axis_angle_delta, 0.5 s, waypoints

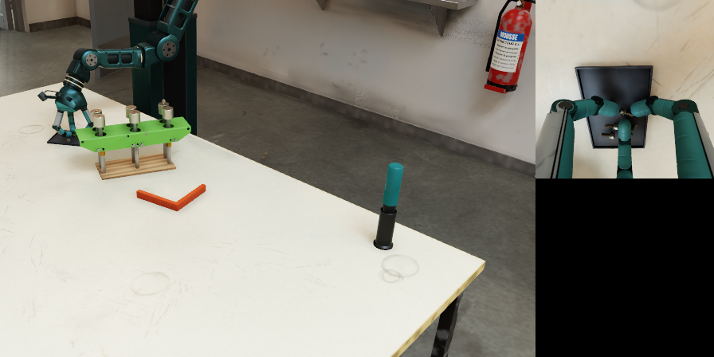R 6 -486 769, 0 0 -100, -6 100 0, 21, tips 0 -19 137, 16 9 137, -16 9 137. Base. Camera 1596 -1465 1572, -56 69 -46, 76 65 5

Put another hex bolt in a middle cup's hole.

position: 0.0 0.0 -0.4; rotation: 0.06 0.24 -0.97 0.1; gripper: 1.4; thumb: 0.0 0.6 0.0; index: -0.4 -0.3 0.0; middle: 0.4 -0.3 0.0
base: 0.0 0.0 0.0
